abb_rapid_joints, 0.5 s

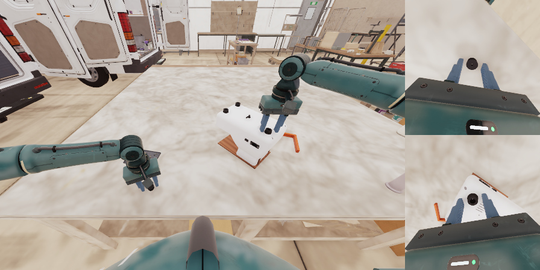R joints 102 45 -95 87 98 -94 -136, 514 -249 211, 0 0 -100, 3 100 0, 42. L joints 79 52 -100 114 76 -76 87, 393 208 22, 0 0 -100, -39 92 0, 42. Torso joints 337. Base. Head 0 40. Camera 114 0 515, 77 0 -64, 0 -100 0
T_ROB_R: MoveAbsJ [101.7,45.2,-95.1,87.4,98.1,-93.5,-136.0], vmax, fine, tool0;
T_ROB_R: g_MoveTo 42.1;
T_ROB_L: MoveAbsJ [78.9,52.1,-100.2,114.2,75.6,-75.7,87.2], vmax, fine, tool0;
T_ROB_L: g_MoveTo 41.7;
Set_torso [337.2];
Set_base [0.0,0.0,0.0];
Set_head [0.1,40.0];

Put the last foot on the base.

T_ROB_R: MoveAbsJ [102.7,44.9,-94.3,86.8,98.7,-95.1,-136.0], vmax, fine, tool0;
T_ROB_L: MoveAbsJ [78.5,51.8,-100.3,113.8,75.2,-75.3,87.2], vmax, fine, tool0;
Set_base [0.0,-0.2,0.0];
